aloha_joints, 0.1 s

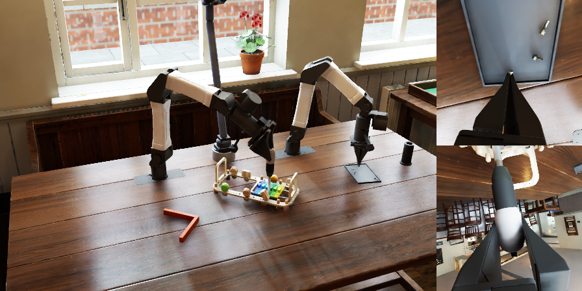R joints 46 2 103 19 90 -1, 378 30 185, 57 59 -57, -73 69 -1, 34. L joints -51 7 122 52 90 101, 275 493 17, 0 -1 -100, -47 -88 1, 2. Camera 1708 -642 952, -84 30 -44, 34 94 -1
[-0.884, 0.116, 2.128, 0.908, 1.564, 1.770, 0.03, 0.803, 0.041, 1.803, 0.336, 1.566, -0.010, 0.45]

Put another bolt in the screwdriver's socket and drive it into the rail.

[-0.884, 0.114, 2.127, 0.911, 1.564, 1.770, 0.00, 0.803, 0.038, 1.803, 0.337, 1.568, -0.007, 0.32]
